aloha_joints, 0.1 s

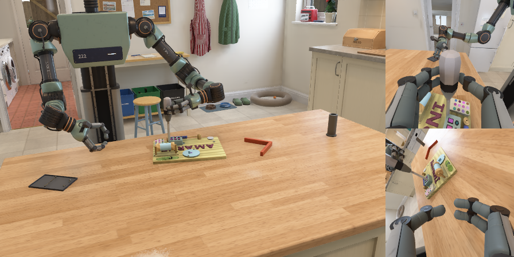R joints 16 -2 84 53 -96 57, 501 -29 107, -1 82 -57, 65 -43 -63, 14, tips 0 -16 129, 12 15 131, -12 15 131. L joints 4 39 83 117 -93 -3, 436 253 193, 2 -98 -19, -100 -2 0, 27, tips 0 22 144, 12 -23 146, -12 -22 146. Torso joints 731. Base. Camera 1845 -94 617, -89 29 -34, 32 95 -4
[0.069, 0.676, 1.443, 2.048, -1.626, -0.045, 0.22, 0.000, 0.022, 0.144, 0.012, -0.023, 0.146, -0.012, -0.022, 0.146, 0.273, -0.041, 1.462, 0.929, -1.673, 0.995, 0.11, 0.000, -0.016, 0.129, 0.012, 0.015, 0.131, -0.012, 0.015, 0.131, 0.731, 0.000, 0.000, 0.000]

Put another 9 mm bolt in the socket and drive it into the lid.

[0.070, 0.673, 1.439, 2.046, -1.627, -0.049, 0.10, 0.000, -0.009, 0.129, 0.012, 0.002, 0.137, -0.012, 0.003, 0.136, 0.272, -0.041, 1.463, 0.930, -1.673, 0.995, 0.11, 0.000, -0.016, 0.129, 0.012, 0.015, 0.131, -0.012, 0.015, 0.131, 0.731, 0.000, 0.000, 0.000]
